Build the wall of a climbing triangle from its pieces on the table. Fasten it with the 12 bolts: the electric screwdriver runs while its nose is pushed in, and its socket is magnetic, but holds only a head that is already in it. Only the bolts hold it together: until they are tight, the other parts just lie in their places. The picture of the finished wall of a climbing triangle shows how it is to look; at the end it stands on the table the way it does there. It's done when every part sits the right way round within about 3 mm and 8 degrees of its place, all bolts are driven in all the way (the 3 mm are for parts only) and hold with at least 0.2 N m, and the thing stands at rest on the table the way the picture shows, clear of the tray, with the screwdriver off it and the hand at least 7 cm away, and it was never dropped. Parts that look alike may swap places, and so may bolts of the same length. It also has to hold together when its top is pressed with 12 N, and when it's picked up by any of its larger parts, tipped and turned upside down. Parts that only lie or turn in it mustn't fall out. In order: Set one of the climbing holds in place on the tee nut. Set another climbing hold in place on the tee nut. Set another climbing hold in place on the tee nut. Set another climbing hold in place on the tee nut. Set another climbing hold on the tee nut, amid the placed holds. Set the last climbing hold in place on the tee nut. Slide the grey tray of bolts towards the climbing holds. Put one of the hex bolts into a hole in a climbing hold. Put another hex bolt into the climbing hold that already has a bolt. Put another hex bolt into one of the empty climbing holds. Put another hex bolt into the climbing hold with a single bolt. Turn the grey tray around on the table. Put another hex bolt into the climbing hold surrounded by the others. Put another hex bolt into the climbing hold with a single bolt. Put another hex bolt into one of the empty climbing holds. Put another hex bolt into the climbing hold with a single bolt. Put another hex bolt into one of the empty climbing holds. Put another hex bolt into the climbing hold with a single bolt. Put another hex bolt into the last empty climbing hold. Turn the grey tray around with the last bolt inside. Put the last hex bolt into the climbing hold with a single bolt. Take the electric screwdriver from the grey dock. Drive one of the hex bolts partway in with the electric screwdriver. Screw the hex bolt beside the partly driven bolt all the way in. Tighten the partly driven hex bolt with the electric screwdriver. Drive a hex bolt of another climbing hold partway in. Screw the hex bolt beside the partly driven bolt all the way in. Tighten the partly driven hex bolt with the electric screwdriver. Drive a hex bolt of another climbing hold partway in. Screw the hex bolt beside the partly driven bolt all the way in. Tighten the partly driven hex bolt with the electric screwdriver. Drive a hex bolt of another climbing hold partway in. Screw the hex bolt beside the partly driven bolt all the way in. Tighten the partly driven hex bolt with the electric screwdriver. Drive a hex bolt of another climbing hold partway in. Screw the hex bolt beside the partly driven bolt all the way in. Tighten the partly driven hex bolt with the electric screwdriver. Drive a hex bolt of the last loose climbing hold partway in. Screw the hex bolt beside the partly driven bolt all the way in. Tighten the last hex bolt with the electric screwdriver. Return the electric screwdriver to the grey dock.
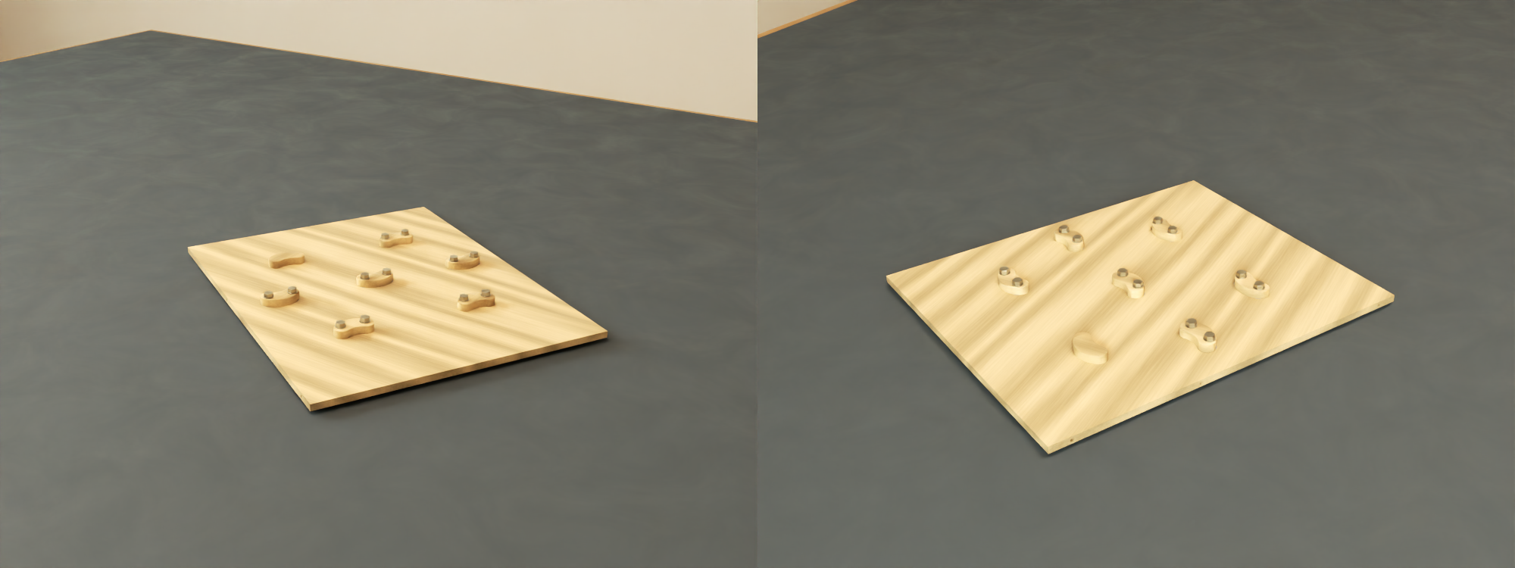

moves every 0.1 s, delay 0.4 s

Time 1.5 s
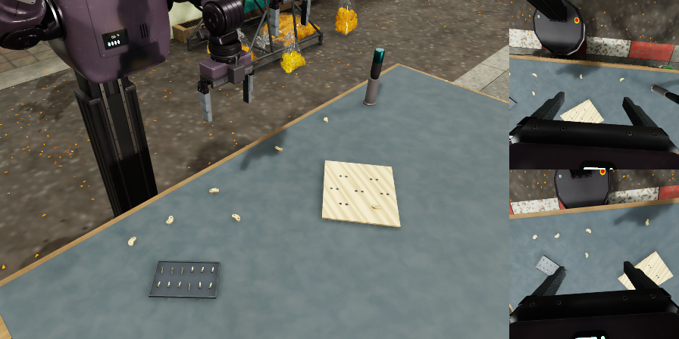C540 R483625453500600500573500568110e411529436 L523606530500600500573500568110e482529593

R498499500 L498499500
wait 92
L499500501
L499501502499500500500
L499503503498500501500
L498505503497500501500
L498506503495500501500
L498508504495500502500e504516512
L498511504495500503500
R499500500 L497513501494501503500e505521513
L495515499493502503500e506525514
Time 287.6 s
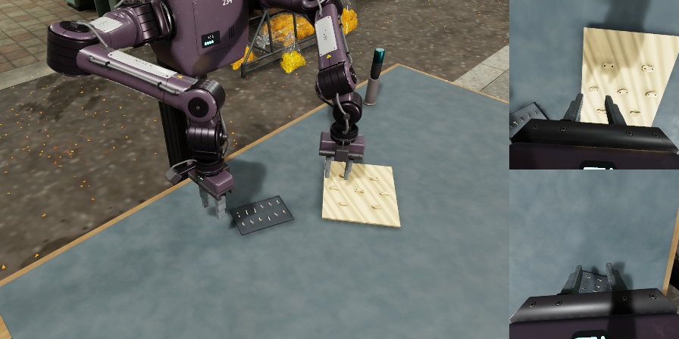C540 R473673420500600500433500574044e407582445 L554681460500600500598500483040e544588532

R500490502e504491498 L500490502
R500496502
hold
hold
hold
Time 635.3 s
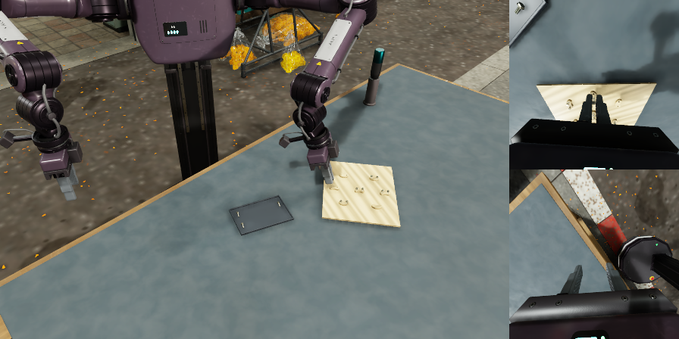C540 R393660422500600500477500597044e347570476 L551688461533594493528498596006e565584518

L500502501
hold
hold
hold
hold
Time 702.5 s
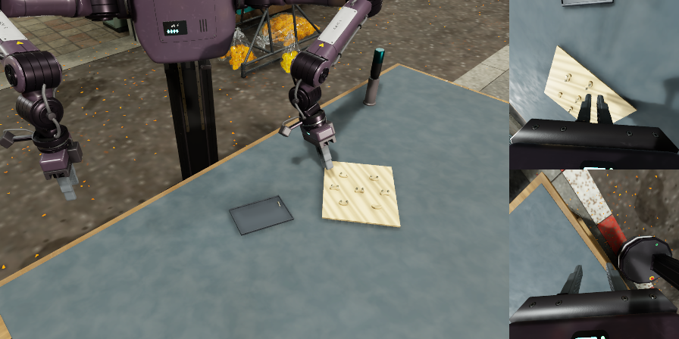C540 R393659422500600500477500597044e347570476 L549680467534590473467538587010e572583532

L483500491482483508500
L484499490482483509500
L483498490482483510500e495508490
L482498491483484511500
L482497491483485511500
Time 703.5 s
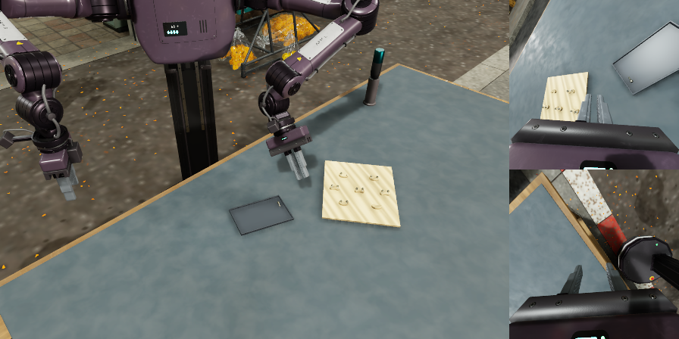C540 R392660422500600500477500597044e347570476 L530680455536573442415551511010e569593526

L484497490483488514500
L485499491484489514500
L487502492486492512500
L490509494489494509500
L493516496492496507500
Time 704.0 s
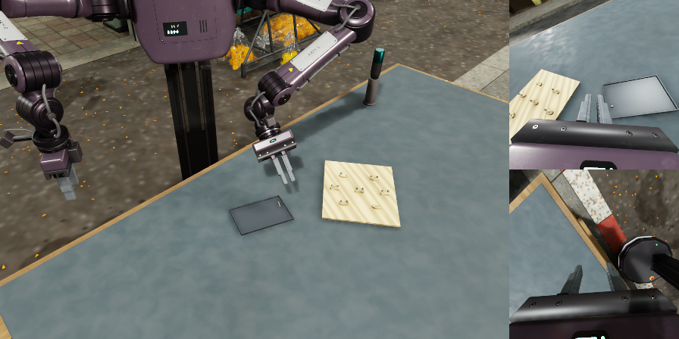C540 R392660422500600500477500597044e347570476 L520679449536560428407525474010e567597522

L497519499496498504500
L500518501
L500516502
L499512502
L500506502
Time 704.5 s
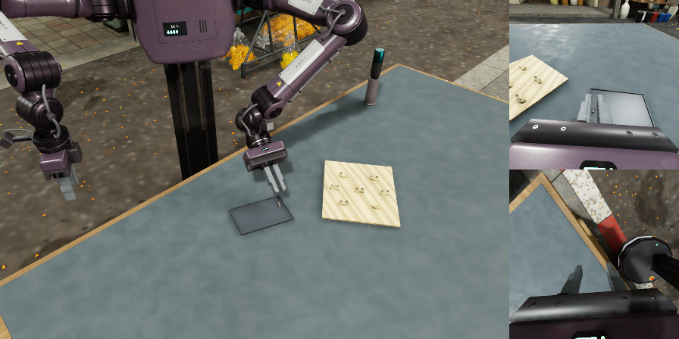C540 R392660422500600500477500597044e347570476 L515684445536550421409501459010e558594510

L500501501
hold
hold
hold
hold
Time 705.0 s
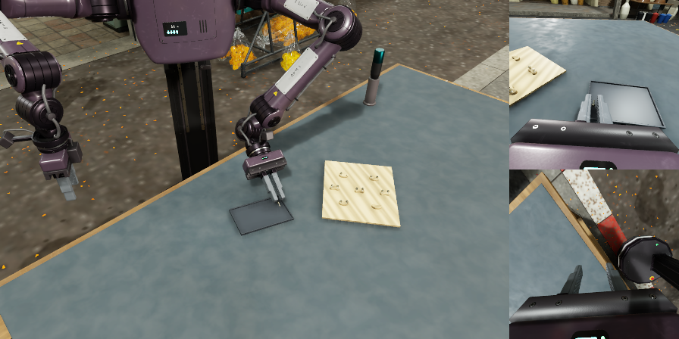C540 R392660422500600500477500597044e347570476 L514690445536550421409500459010e553596505

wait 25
L501501502
L500502502499499500500
L500503501499498500500
L501503501
L500502501
L498501500
L497500500
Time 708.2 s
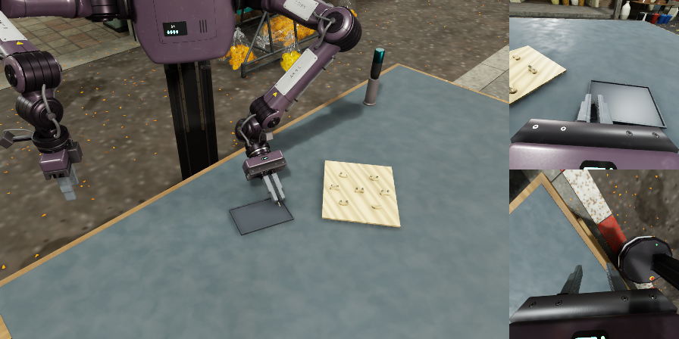C540 R392660422500600500477500597044e347570476 L514691445537550421409500458010e553596505

L497499500
hold
L500500500
L500501501
L500503501
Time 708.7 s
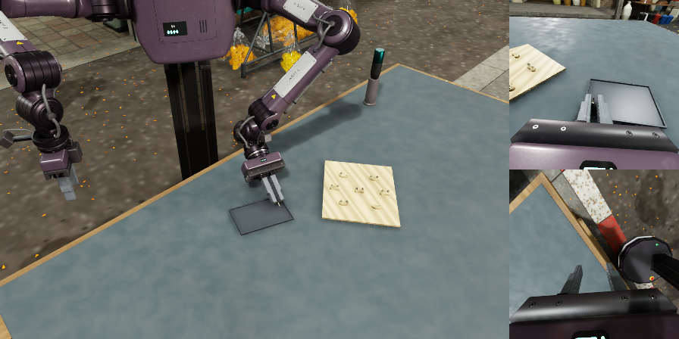C540 R392660422500600500477500597044e347570476 L514692445537550422410500457010e552598505

hold
hold
hold
hold
hold
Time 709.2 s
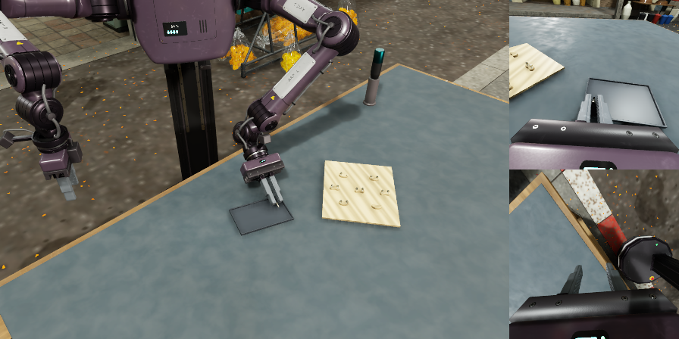C540 R392660422500600500477500597044e347570476 L513693445537550422410500457010e552599505

hold
hold
hold
L500500501
hold
L500500501500500500497
hold
hold
L501500501500500500497
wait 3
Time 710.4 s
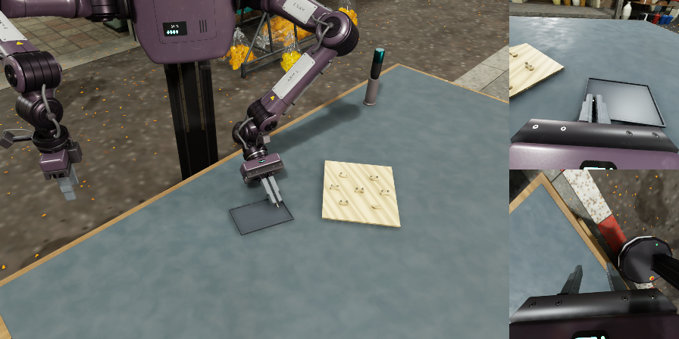C540 R392660422500600500477500597044e347570476 L513693445537550422410500457004e551599504

hold
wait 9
L500500501500500500510
hold
hold
L501500501
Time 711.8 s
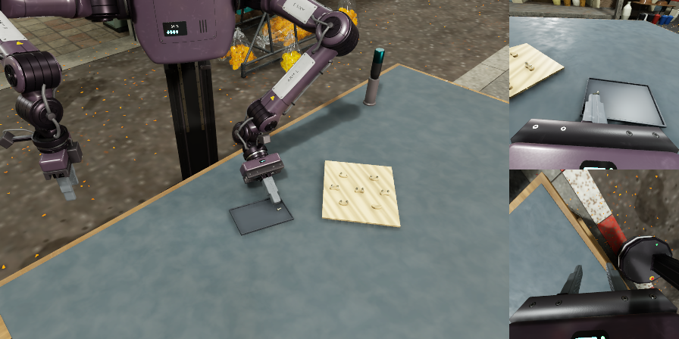C540 R392660422500600500477500597044e347570476 L513693445537550422410500457000e551599504

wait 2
L500498501
L500494501
L500489500500500501534
L500485500
L501484501
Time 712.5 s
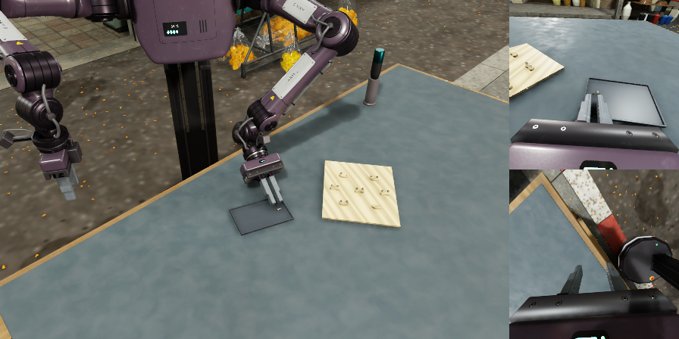C540 R392660422500600500477500597044e347570476 L513693445537550422410500457010e551599504

L501485501
L501488501
hold
L500498501
hold
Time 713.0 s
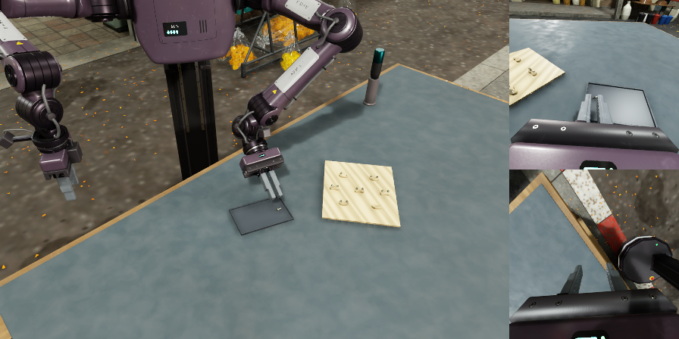C540 R392660422500600500477500597044e347570476 L513687445537550422410500457010e555597507

hold
hold
hold
hold
hold
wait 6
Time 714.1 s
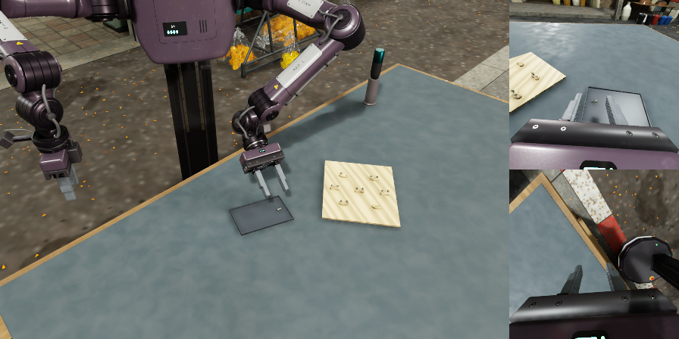C540 R392660422500600500477500597044e347570476 L513684445537550422410500457044e557597509

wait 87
L501496501
L501491501
L500487501502501498500
L499485501505503497540
L498488500510505495540
L497495498514508493540
L497501497517511491540
L496502495518513491540
L496503495518514492540e488526500
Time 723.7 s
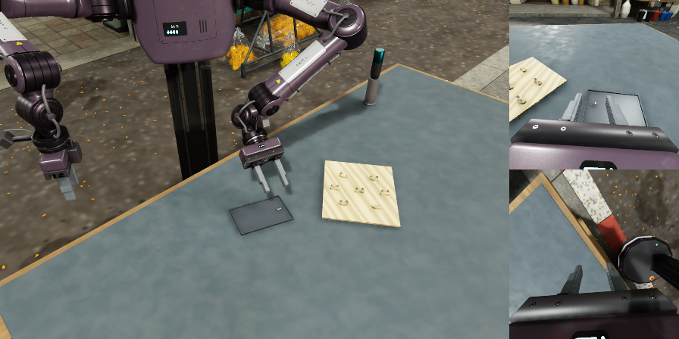C540 R392660422500600500477500597044e347570476 L513679445536552423409503459044e561598514

L495502495518515492540
L495501495518516493500
L495502497519517494500
L495501497518517494500
L495501497517518495500e491485479
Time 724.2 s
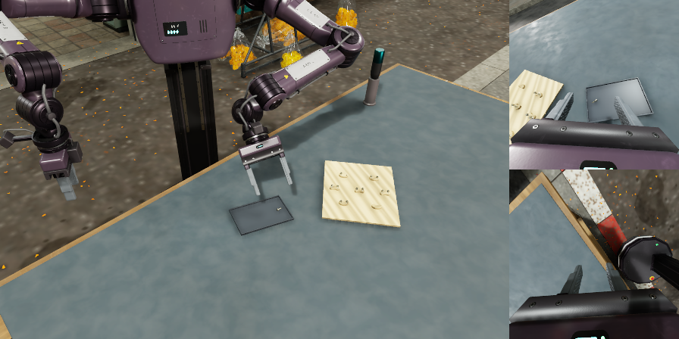C540 R392660422500600500477500597044e347570476 L511680443531570435405527485084e561617524

L495501497517519496500e494476478
L495500497517519497500e493473478
L496500498516519498500e492473480
L496501498515520499500e492474482
L496501497515520500500e489475483
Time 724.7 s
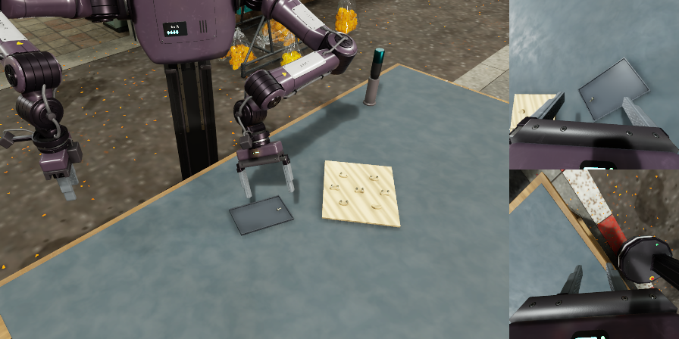C540 R392660422500600500477500597044e347570476 L508681440521586454411537527110e554615514

L495500497515520501500e486476482
L495500498514520503500e485476483
L496500499513520503500e484479484
Re503499498 L496501498511518503500
L497506500509514503500e483494489
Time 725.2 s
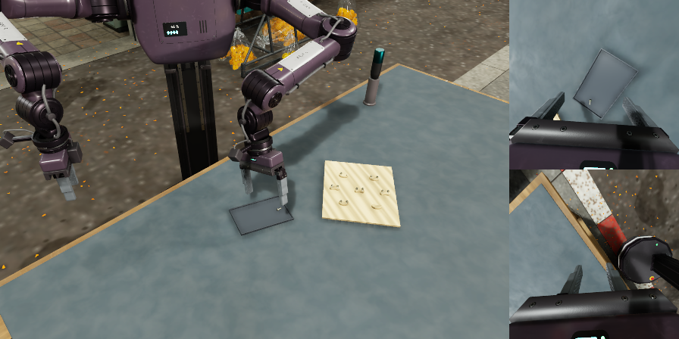C540 R392660422500600500477500597044e347570476 L505682438511596476431525568110e550601504

L498512500505509503500e486496491
L500519501503505502500
L500519501501503501500
L500516501
L501508501
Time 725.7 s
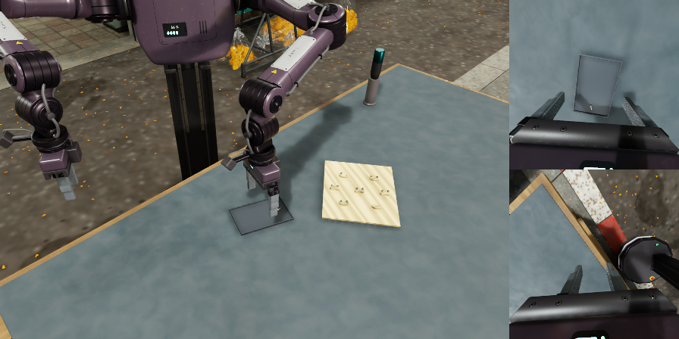C540 R392659422500600500477500597044e347570477 L502683436501600497458504591110e542591496

hold
hold
L500500501
hold
hold
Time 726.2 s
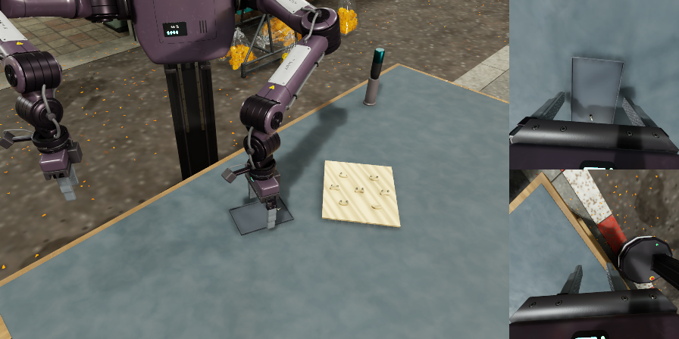C540 R392660422500600500477500597044e347570477 L502692436500600499463500593110e539594494

hold
hold
hold
hold
hold
hold
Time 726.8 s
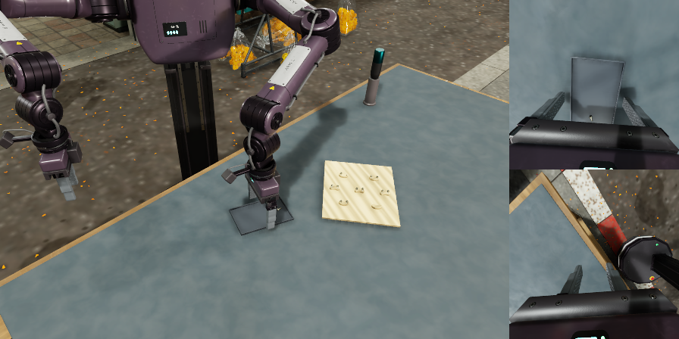C540 R392660422500600500477500597044e347570477 L502692436500600499463501593110e539594494

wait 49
L501500502
L501503502
L501506502501500500500
L501507502
L500506501500500499500
L500503501
hold
L501499502500500500460
L501500502500500500460
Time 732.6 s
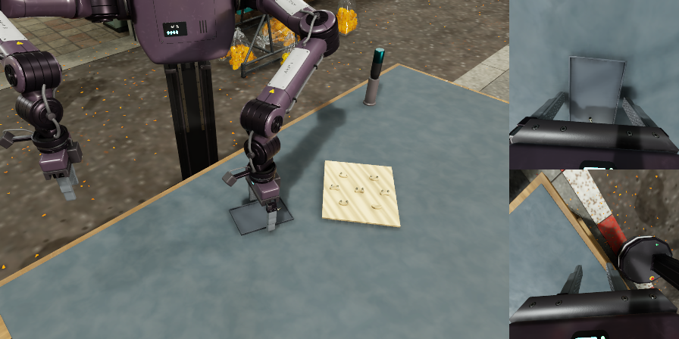C540 R392660422500600500477500597044e347570477 L502695436500600500463500593110e538595494

L501500501500500500460
hold
L500499501500500500460
L500499501500500500490
L500499501500500500490
L500499501500500500490
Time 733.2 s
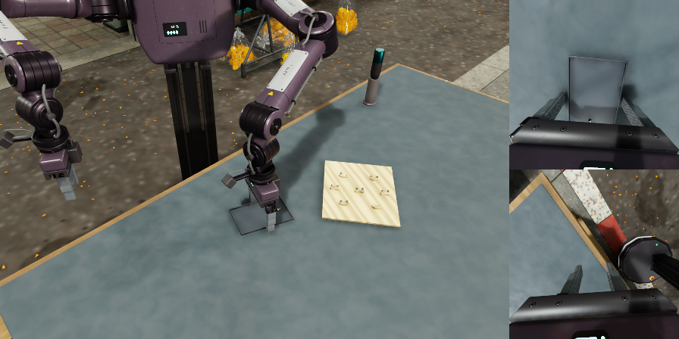C540 R392660422500600500477500597044e347570477 L502696436501600500463500593098e537596494

hold
hold
hold
hold
hold
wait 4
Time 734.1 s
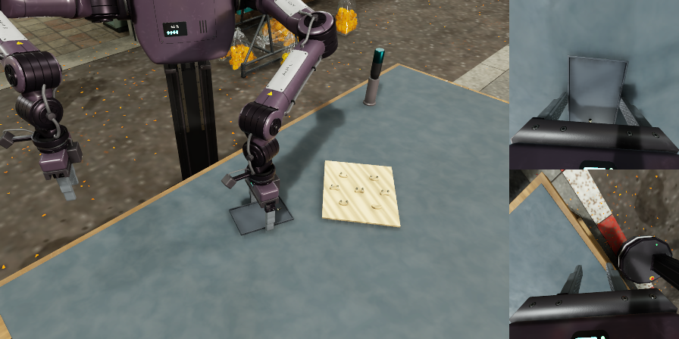C540 R392660422500600500477500597044e347570477 L502696436501600500463500593096e537596494

hold
hold
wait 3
L500497501
L500495501500498501500
L500494501500494501500
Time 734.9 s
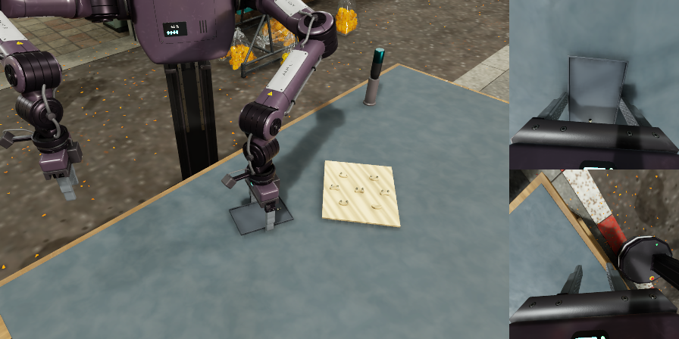C540 R392660422500600500477500597044e347570477 L502696436501600500463500593096e537596494

L500494502499489500500
L500495502499484500500
L500495502500480500500
L501493501500477500500
L500493501499475500500
